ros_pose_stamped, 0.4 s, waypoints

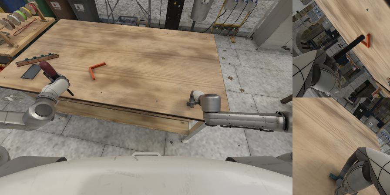R 494 -289 11, 0 0 -100, 99 -13 0, 0, tips 18 41 122, 19 61 124, 7 48 70, -11 45 62. L 513 458 240, 70 71 -7, -70 70 12, 0, tips 23 -68 113, 22 -45 68, 6 -43 69, -11 -41 63. Base. Head 0 58. Camera 123 1 681, 53 0 -85, 0 -100 0
right_pose: {position: {x: 0.4936, y: -0.2890, z: 0.0109}, orientation: {x: -0.751, y: -0.660, z: -0.001, w: 0.002}}
right_gripper: {position: 0.0000}
right_thumb: {thumb_x: 0.0181, thumb_y: 0.0411, thumb_z: 0.1222}
right_index: {index_x: 0.0189, index_y: 0.0608, index_z: 0.1240}
right_middle: {middle_x: 0.0072, middle_y: 0.0478, middle_z: 0.0701}
right_ring: {ring_x: -0.0106, ring_y: 0.0453, ring_z: 0.0622}
left_pose: {position: {x: 0.5132, y: 0.4585, z: 0.2396}, orientation: {x: -0.240, y: 0.690, z: 0.302, w: 0.613}}
left_gripper: {position: 0.0000}
left_thumb: {thumb_x: 0.0234, thumb_y: -0.0682, thumb_z: 0.1126}
left_index: {index_x: 0.0218, index_y: -0.0451, index_z: 0.0684}
left_middle: {middle_x: 0.0059, middle_y: -0.0434, middle_z: 0.0690}
left_ring: {ring_x: -0.0106, ring_y: -0.0406, ring_z: 0.0630}
base: {forward: 0.0000, left: 0.0000, turn_left: 0.000}
head: {pan: 0.000, tilt: 1.013}

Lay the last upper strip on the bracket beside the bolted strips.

right_pose: {position: {x: 0.4934, y: -0.2885, z: 0.0267}, orientation: {x: -0.752, y: -0.660, z: 0.000, w: 0.001}}
right_thumb: {thumb_x: 0.0184, thumb_y: 0.0460, thumb_z: 0.1204}
right_index: {index_x: 0.0200, index_y: 0.0556, index_z: 0.1214}
right_middle: {middle_x: 0.0072, middle_y: 0.0478, middle_z: 0.0700}
right_ring: {ring_x: -0.0105, ring_y: 0.0448, ring_z: 0.0621}
left_pose: {position: {x: 0.5134, y: 0.4582, z: 0.2395}, orientation: {x: -0.240, y: 0.692, z: 0.299, w: 0.612}}
left_thumb: {thumb_x: 0.0244, thumb_y: -0.0709, thumb_z: 0.1108}
left_index: {index_x: 0.0214, index_y: -0.0453, index_z: 0.0674}
left_middle: {middle_x: 0.0056, middle_y: -0.0503, middle_z: 0.0648}
left_ring: {ring_x: -0.0107, ring_y: -0.0446, ring_z: 0.0600}
base: {forward: -0.0002, left: -0.0004, turn_left: 0.000}
